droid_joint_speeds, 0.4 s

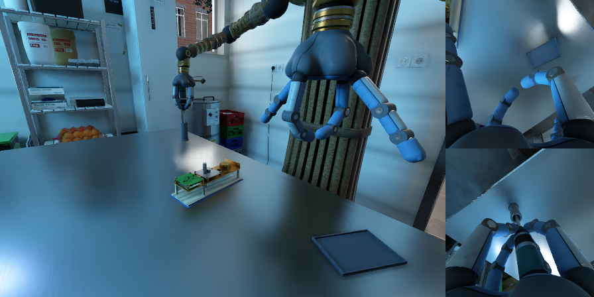R joints 105 85 -116 117 79 -62 0, 409 -575 201, 10 12 -99, 97 23 12, 23, tips 0 -17 176, 21 4 178, 0 25 179, -20 2 176. L joints 68 60 -92 115 61 -101 36, 581 322 241, 0 1 -100, -99 15 0, 15, tips 0 17 163, 146 0 157, -1 -17 163, -146 0 157. Torso joints 474. Base. Camera 945 519 345, -57 -76 -32, -80 60 1

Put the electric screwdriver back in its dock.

[-0.10, -0.05, -0.24, -0.16, -0.11, 0.23, 0.01, 0.96, 0.000, 0.000, 0.000, 0.000, 0.000, 0.000, 0.000, 0.000, 0.000, 0.000, 0.000, 0.000, 0.00, 0.00, 0.00, 0.01, 0.00, 0.00, 0.00, 0.92, 0.000, 0.000, 0.000, 0.000, 0.000, 0.000, 0.000, 0.000, 0.000, 0.000, 0.000, 0.000, -0.002, 0.000, 0.000, 0.000]
